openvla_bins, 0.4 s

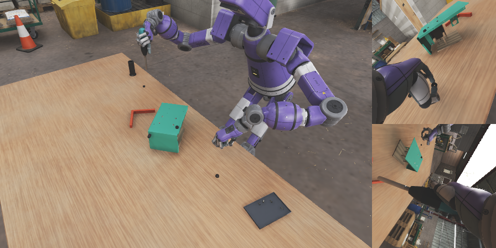R -258 -395 1220, -78 60 -17, 55 54 -64, 0, tips 65 96 78, 21 36 85, 5 31 77, -12 23 56. L 167 107 1116, -2 76 64, 99 -6 10, 4, tips 18 -33 106, 19 -59 108, 6 -45 63, -10 -43 56. Base. Camera 845, 0 -76 -65

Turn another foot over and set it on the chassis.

128 128 128 128 128 128 0 128 128 128 128 128 128 128 128 128 128 128 128 87 86 133 128 128 128 0 128 128 128 128 128 128 128 128 128 128 128 128 128 128 128
